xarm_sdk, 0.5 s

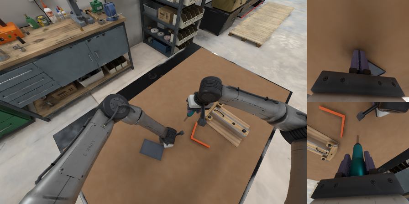R 458 -205 289, 3 1 -100, -1 100 1, 34. L 347 -84 18, 0 0 -100, -99 -17 0, 3. Base. Head 0 60. Camera 227 0 764, 50 0 -87, 0 -100 0
right.set_servo_cartesian([458.4, -204.5, 288.8, 179.7, 1.5, -179.6])
right.set_gripper_position(308)
left.set_servo_cartesian([347.2, -84.2, 18.4, 180.0, 0.1, -80.5])
left.set_gripper_position(25)
base.move(0.0, 0.0, 0.0)
head.move(0.1, 59.9)

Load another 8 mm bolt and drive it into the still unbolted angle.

right.set_servo_cartesian([458.6, -204.6, 289.8, 179.5, 1.4, -179.6])
right.set_gripper_position(0)
left.set_servo_cartesian([350.9, -82.1, 36.1, 180.0, 0.1, -91.8])
left.set_gripper_position(45)
